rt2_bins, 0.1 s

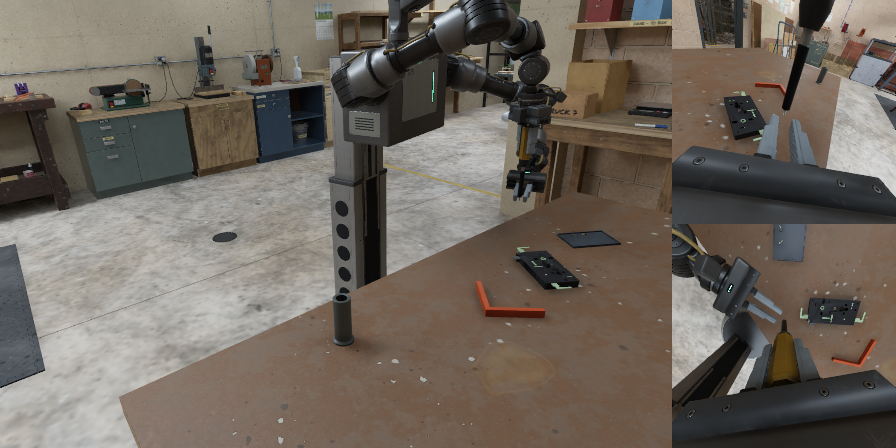R 466 10 305, 0 2 -100, 87 -50 -1, 28. L 459 40 148, 17 -96 -23, -98 -17 1, 16. Base. Camera 857 -1283 624, -60 70 -39, 77 63 -5

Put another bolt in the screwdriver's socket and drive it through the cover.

0 129 127 127 128 128 128 255 128 134 129 129 130 130 218 128 128 128
